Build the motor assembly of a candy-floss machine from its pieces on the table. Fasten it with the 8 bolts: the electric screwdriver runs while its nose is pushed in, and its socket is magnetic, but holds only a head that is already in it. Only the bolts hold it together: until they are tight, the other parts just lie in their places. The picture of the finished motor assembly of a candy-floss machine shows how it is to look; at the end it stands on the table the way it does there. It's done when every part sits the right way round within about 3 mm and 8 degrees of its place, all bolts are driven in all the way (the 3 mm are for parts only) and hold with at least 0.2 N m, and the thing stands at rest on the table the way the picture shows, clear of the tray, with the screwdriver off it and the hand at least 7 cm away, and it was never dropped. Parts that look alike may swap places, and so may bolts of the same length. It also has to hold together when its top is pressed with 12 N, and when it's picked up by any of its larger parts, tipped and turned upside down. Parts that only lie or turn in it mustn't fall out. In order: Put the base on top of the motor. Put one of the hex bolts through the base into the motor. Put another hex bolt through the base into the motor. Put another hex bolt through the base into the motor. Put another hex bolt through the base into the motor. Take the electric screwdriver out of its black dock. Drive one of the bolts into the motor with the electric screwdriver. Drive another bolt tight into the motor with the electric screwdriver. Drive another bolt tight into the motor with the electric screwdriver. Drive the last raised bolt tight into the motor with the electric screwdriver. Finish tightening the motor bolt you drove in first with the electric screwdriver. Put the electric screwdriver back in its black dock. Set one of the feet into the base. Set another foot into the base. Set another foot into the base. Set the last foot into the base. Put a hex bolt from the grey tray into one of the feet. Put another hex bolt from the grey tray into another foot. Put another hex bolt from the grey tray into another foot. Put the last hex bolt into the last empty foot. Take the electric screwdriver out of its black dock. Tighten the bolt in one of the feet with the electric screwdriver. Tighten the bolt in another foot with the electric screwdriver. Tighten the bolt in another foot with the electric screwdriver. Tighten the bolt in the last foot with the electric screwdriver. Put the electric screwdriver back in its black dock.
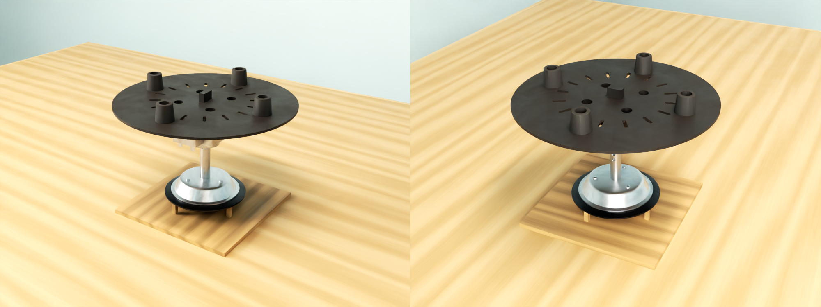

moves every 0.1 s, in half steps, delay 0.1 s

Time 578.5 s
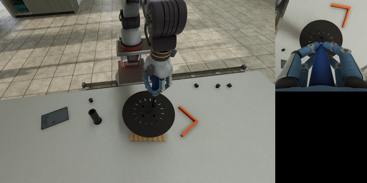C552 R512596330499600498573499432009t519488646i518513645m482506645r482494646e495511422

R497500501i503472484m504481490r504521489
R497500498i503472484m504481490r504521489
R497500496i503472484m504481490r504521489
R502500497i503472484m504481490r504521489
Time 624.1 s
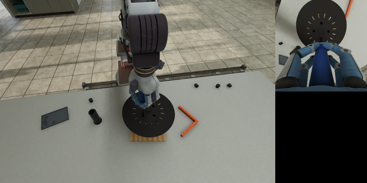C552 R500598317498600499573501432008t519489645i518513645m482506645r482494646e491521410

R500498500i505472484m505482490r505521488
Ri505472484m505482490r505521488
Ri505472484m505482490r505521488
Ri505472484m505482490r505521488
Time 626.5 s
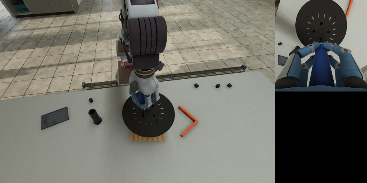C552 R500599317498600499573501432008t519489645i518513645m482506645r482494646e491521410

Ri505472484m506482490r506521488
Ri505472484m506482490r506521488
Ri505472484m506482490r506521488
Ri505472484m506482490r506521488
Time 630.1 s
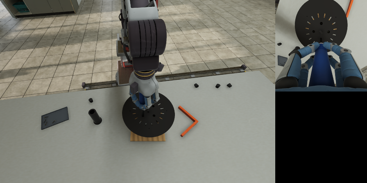C552 R500600317498600499573501432008t519489645i518513645m482506645r482495646e491521410

Ri505472485m506482491r506521488
Ri505472485m506482491r506521488
Ri505472485m506482491r506521488
Ri505472484m506482490r506521488
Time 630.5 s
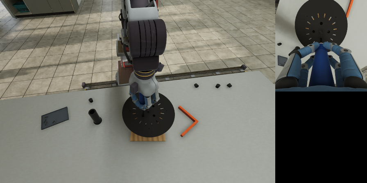C552 R500600317498600499573501432008t519489645i518513645m482506645r482495646e491521410

Ri505472484m506482490r506521488
Ri505472484m506482490r506521487
Ri505472485m506482491r506521488
Ri505472484m506482490r506521488
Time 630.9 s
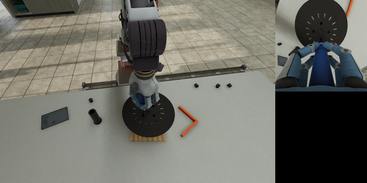C552 R500600317498600499573501432008t519489645i518513645m482506645r482495646e491521410

Ri505472484m506482490r506521488
Ri505472484m506482490r506521488
Ri505473484m506482490r506521488
Ri505473484m506482490r506521488
Ri505472484m506482490r506521488
Ri505473484m506482490r506521488
Ri505473484m506482490r506521488
Ri505473484m506482490r506521488
Ri505473484m506482490r506521488
Ri505473484m506482490r506521488
Ri505473484m506482490r506521488
Ri505473484m506482490r506521488
Ri505473484m506482490r506521488
Ri505473484m506482490r506521488
Ri505473484m506482490r506521488
Ri505473484m506482490r506521488
Ri505473484m506482490r506521488
Ri505473484m506482490r506521488
Ri505473484m506482490r506521488
Ri505473484m506482490r506521488
Ri505473484m506482490r506521488
Ri505473484m506482490r506521488
Ri505473484m506482490r506521488
Ri505473484m506482490r506521488
Ri505473484m506482490r506521488
Ri505473484m506482490r506521488
Ri505473484m506482490r506521488
Ri505473484m506482490r506521488
Ri505473484m506482490r506521488
Ri505473484m506482490r506521488
Ri505473484m506482490r506521488
Ri505473484m506482490r506521488
Ri505473484m506482490r506521488
Ri505473484m506482490r506521488
Ri505473484m506482490r506521488
Ri505473484m506482490r506521488
Ri505473484m506482490r506521488
Ri505473484m506482490r506521488
Ri505473484m506482490r506521488
Ri505473484m506482490r506521488
Ri505473484m506482490r506521488
Ri505473484m506482490r506521488
Ri505473484m506482490r506521488
Ri505473484m506482490r506521488
Ri505473484m506482490r506521488
Ri505473484m506482490r506521488
Ri505473484m506482490r506521488
Ri505473484m506482490r506521488
Ri505473484m506482490r506521488
Ri505473484m506482490r506521488
Ri506473484m506482490r506521488
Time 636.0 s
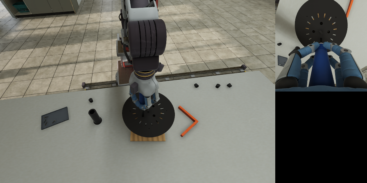C552 R500600317498600499573501432008t519489645i518513645m482506645r482495646e491521410

Ri506473484m506482490r506521488
Ri506473484m506482490r506521488
Ri506473484m506482490r506521488
Ri506473484m506482490r506521488
Ri506473484m506482490r506521488
Ri506473484m506482490r506521488
Ri506473484m506482490r506521488
Ri506473484m506482490r506521488
Ri506473484m506482490r506521488
R498508499i506473484m506482490r506521488
R498510499i506473484m506482490r506521488
Ri506473484m506482490r506521488
R499510502i506473484m506482490r506521488
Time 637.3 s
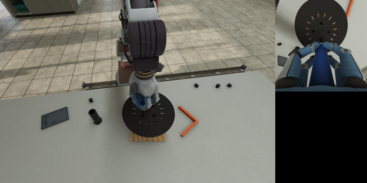C552 R500601316499600499573501432008t519489645i518513645m482506645r482495646e491521409

Ri506473484m506482490r506521488
R500510500i506473484m506482490r506521488
R498510499i506473485m506481490r506521488
Ri506473484m506482490r506521488
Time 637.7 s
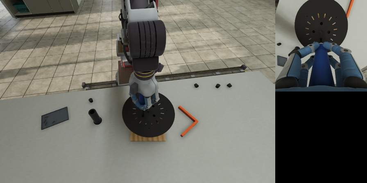C552 R500601317499600499573501432008t518489645i518512645m482506645r482495646e491521410

R498510499i506473484m506481490r506521488
Ri506473484m506481490r506521488
R500512500i506473484m506481490r506521488
Ri506473484m506481490r506521488
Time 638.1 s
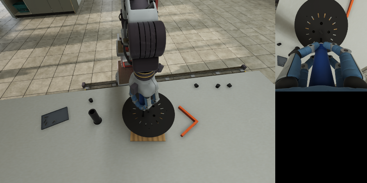C552 R500601317499600500573501432008t518489645i518512645m482506645r482495646e491521409

Ri506473484m506482490r506521488
Ri506473484m506482490r506521488
Ri506473484m506481490r506521488
Ri506473484m506482490r506521488
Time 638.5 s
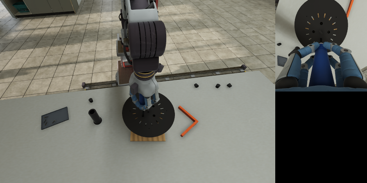C552 R500601317498600499573501432008t518489645i518512645m482506645r482495646e491521409

Ri506473484m506482490r506521488
Ri506473484m506482490r506521488
Ri506473485m506482491r506521489
Ri506473485m506482491r506521489
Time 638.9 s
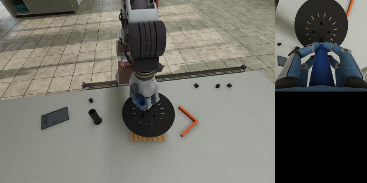C552 R500601317498600499573501432008t518489645i518512645m482506645r482495646e491521409

Ri506473484m506482490r506521488
Ri506473485m506481490r506521488
Ri506473485m506482490r506521488
Ri506473485m506482491r506521488
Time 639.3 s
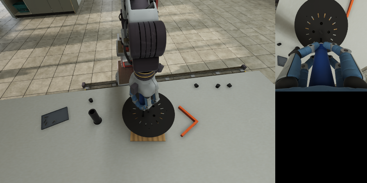C552 R500601317498600499573501432008t518489645i518512645m482506645r482495646e491521409

Ri506473485m506482491r506521488
Ri506473485m506482490r506521488
Ri506473485m506482490r506521488
Ri506473485m506482491r506521488
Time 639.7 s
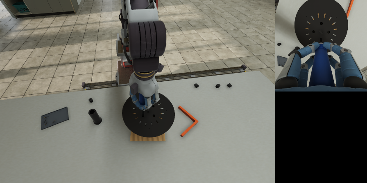C552 R500601317498600499573501432008t518489645i518512645m482506645r482495646e491521409

Ri506473485m506482491r506521488
Ri506473485m506482491r506521488
Ri506473485m506482490r506521488
Ri506473485m506482490r506521488
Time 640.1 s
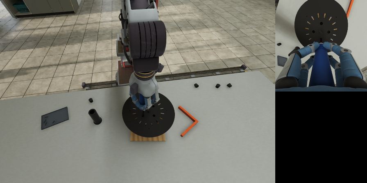C552 R500601317498600499573501432008t518489645i518512645m482506645r482495646e491521409

Ri506473485m506482490r506521488
Ri506473485m506482491r506521488
Ri506473485m506482491r506521488
Ri506473485m506482490r506521488
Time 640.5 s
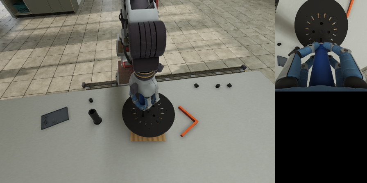C552 R500601317498600499573501432008t518489645i518512645m482506645r482495646e491521409

Ri506473485m506482490r506521488
Ri506473485m506482490r506521488
Ri506473485m506482490r506521488
Ri506473485m506482490r506521488
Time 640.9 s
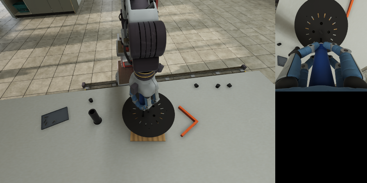C552 R500601317498600499573501432008t518489645i518512645m482506645r482495646e491521409

Ri506473485m506482490r506521488
Ri506473485m506482490r506521488
Ri506473485m506482490r506521488
Ri506473485m506482490r506521488
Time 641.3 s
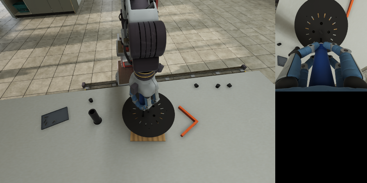C552 R500601317498600499573501432008t518489645i518512645m482506645r482495646e491521409

Ri506473485m506482490r506521488
Ri506473485m506482490r506521488
Ri506473485m506482490r506521488
Ri506473485m506482490r506521488
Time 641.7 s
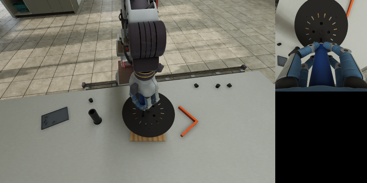C552 R500601317498600499573501432008t518489645i518512645m482506645r482495646e491521409

Ri506473485m506482490r506521488
Ri506473485m506482490r506521488
Ri506473485m506482490r506521488
Ri506473485m506482490r506521488
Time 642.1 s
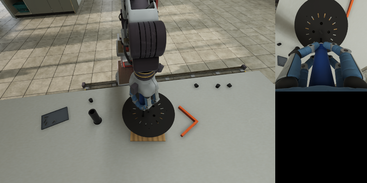C552 R500601317498600499573501432008t518489645i518512645m482506645r482495646e491521409

Ri506473485m506482490r506521488
Ri506473485m506482490r506521488
Ri506473485m506482490r506521488
Ri506473485m506482490r506521488
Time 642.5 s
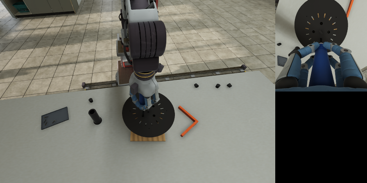C552 R500601317498600499573501432008t518489645i518512645m482506645r482495646e491521409

Ri506473485m506482490r506521488
Ri506473485m506482490r506521488
Ri506473485m506482490r506521488
Ri506473485m506482490r506521488
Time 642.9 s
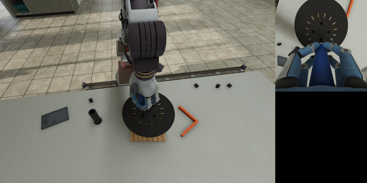C552 R500601317498600499573501432008t518489645i518512645m482506645r482495646e491521409

Ri506473485m506482490r506521488
Ri506473485m506482490r506521488
Ri506473485m506482490r506521488
Ri506473485m506482490r506521488
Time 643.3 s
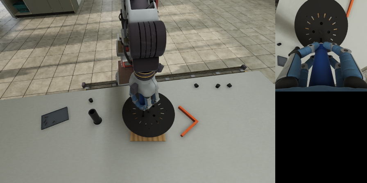C552 R500601317498600499573501432008t518489645i518512645m482506645r482495646e491521409

Ri506473485m506482490r506521488
Ri506473485m506482490r506521488
Ri506473485m506482490r506521488
Ri506473485m506482490r506521488
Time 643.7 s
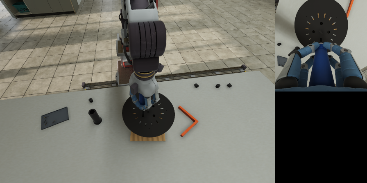C552 R500601317498600499573501432008t518489645i518512645m482506645r482495646e491521409

Ri506473485m506482490r506521488
Ri506473485m506482490r506521488
Ri506473485m506482490r506521488
Ri506473485m506482490r506521488
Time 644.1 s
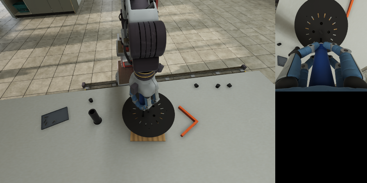C552 R500601317498600499573501432008t518489645i518512645m482506645r482495646e491521409

Ri506473485m506482490r506521488
Ri506473485m506482490r506521488
Ri506473485m506482490r506521488
Ri506473485m506482490r506521488
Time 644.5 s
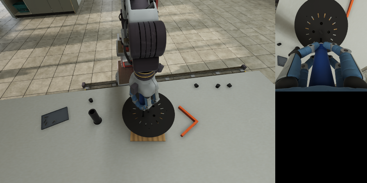C552 R500601317498600499573501432008t518489645i518512645m482506645r482495646e491521409

Ri506473485m506482490r506521488
Ri506473485m506482490r506521488
Ri506473485m506482490r506521488
Ri506473485m506482490r506521488
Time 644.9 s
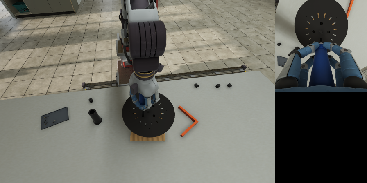C552 R500601317498600499573501432008t518489645i518512645m482506645r482495646e491521409

Ri506473485m506482490r506521488
Ri506473485m506482490r506521488
Ri506473485m506482490r506521488
Ri506473485m506482490r506521488
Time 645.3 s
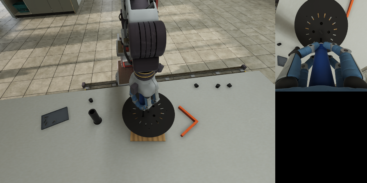C552 R500601317498600499573501432008t518489645i518512645m482506645r482495646e491521409

Ri506473485m506482490r506521488
Ri506473485m506482490r506521488
Ri506473485m506482490r506521488
Ri506473485m506482490r506521488
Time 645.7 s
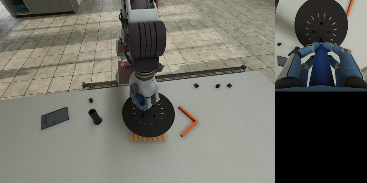C552 R500601317498600499573501432008t518489645i518512645m482506645r482495646e491521409

Ri506473485m506482490r506521488
Ri506473485m506482490r506521488
Ri506473485m506482491r506521488
Ri506473485m506482491r506521488
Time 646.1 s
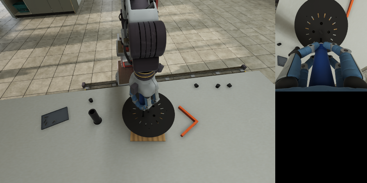C552 R500601317498600499573501432008t518489645i518512645m482506645r482495646e491521409

Ri506473485m506482490r506521488
Ri506473485m506482490r506521488
Ri506473485m506482490r506521488
Ri506473486m506482491r506521488
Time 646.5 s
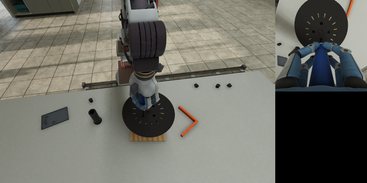C552 R500601317498600499573501432008t518489645i518512645m482506645r482495646e491521409

Ri506473486m506482491r506521488
Ri506473485m506482490r506521487
Ri506473485m506482490r506521488
Ri506473485m506482490r506521488
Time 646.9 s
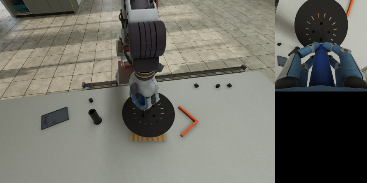C552 R500601317498600499573501432008t518489645i518512645m482506645r482495646e491521409

Ri506473485m506482490r506521488
Ri506473485m506482490r506521488
Ri506473485m506482490r506521488
Ri506473485m506482490r506521488
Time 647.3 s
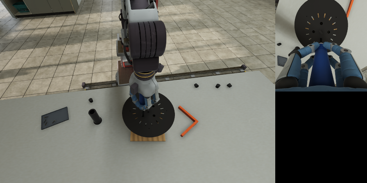C552 R500601317498600499573501432008t518489645i518512645m482506645r482495646e491521409

Ri506473485m506482490r506521488
Ri506473485m506482490r506521488
Ri506473485m506482490r506521488
Ri506473485m506482490r506521488
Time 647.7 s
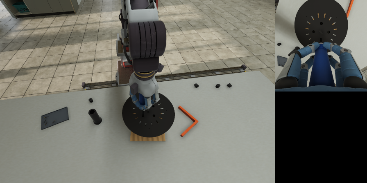C552 R500601317498600499573501432008t518489645i518512645m482506645r482495646e491521409

Ri506473485m506482491r506521488
Ri506473485m506482491r506521488
Ri506473485m506482490r506521488
Ri506473485m506482490r506521488
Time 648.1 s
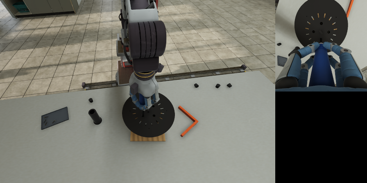C552 R500601317498600499573501432008t518489645i518512645m482506645r482495646e491521409

Ri506473485m506482490r506521488
Ri506473485m506482490r506521488
Ri506473485m506482490r506521488
Ri506473485m506482490r506521488
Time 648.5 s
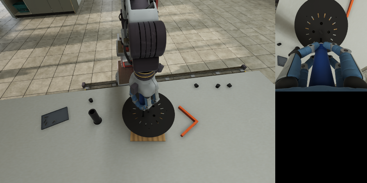C552 R500601317498600499573501432008t518489645i518512645m482506645r482495646e491521409

R498508499i506473485m506482490r506521488
R498494499i506473485m506482490r506521488
R497476501i506473485m506482490r506521488
R500464504i506473485m506482490r506521488
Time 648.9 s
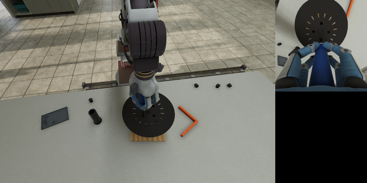C552 R500600317498600500573501432008t518489645i518513645m482506645r482495646e491521410

R501452510i506473485m506482490r506521488
R501466526498500499500i506473485m506482490r506521488
R502482542i506473485m506482490r506521488
R502492542498500499500i506473485m506482490r506521488
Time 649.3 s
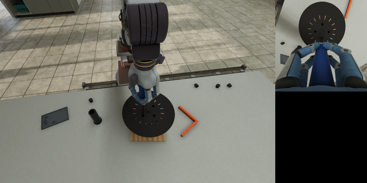C552 R500593321499600499573500432008t518489645i518513645m482506645r482495646e490515416

R504500530i506473485m506482490r506521488
R502502517i506473485m506482490r506521488
Ri506473485m506482490r506521488
Ri506473485m506482490r506521488
